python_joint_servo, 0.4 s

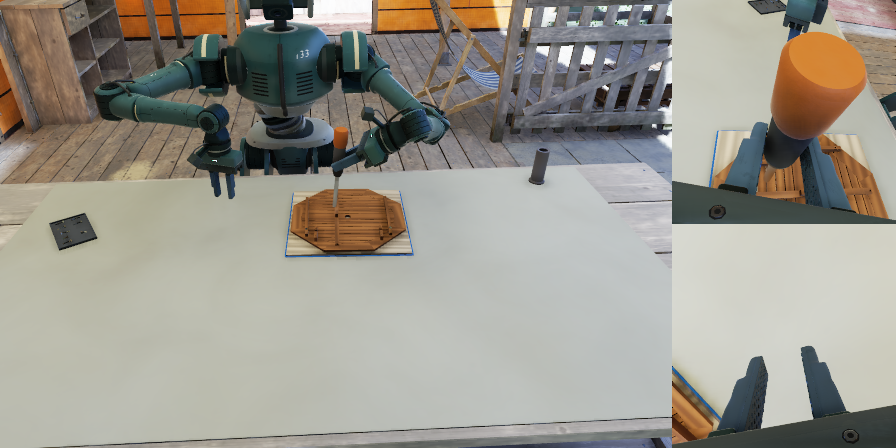R joints 86 45 -90 115 -94 89 -90, 404 -158 106, 0 -1 -100, -34 -94 1, 30. L joints 57 39 -36 82 -64 95 -64, 485 145 224, -21 -83 -52, -97 24 1, 29. Torso joints 323. Base. Camera 1610 95 793, -83 3 -55, 5 100 -1
right.servo_j([1.503, 0.777, -1.571, 2.003, -1.635, 1.552, -1.563])
right.gripper.move(0.030)
left.servo_j([1.002, 0.678, -0.635, 1.429, -1.125, 1.659, -1.109])
left.gripper.move(0.029)
torso.move(0.323)
base.move(0.000, 0.000, 0.000)

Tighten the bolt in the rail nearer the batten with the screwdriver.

left.servo_j([1.098, 0.470, -0.752, 1.306, -1.193, 1.718, -1.194])
left.gripper.move(0.000)
